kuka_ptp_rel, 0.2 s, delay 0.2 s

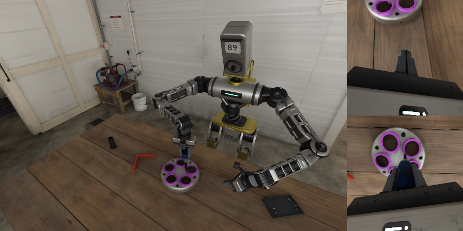R joints 82 32 -84 98 83 -92 50, 450 -113 171, 0 0 -100, -25 97 0, 33. L joints 47 46 -62 90 103 -62 97, 448 118 79, -3 -71 -71, -95 23 -19, 2. Torso joints 410. Base. Camera 1021 246 854, -68 -50 -54, -55 83 -7

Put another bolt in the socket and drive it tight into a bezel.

R: GRIP(23.3)
L: PTP_REL {A1 -2.00, A2 -6.29, A3 1.65, A4 -4.47, A5 3.73, A6 2.17, A7 0.98}
L: GRIP(0.0)
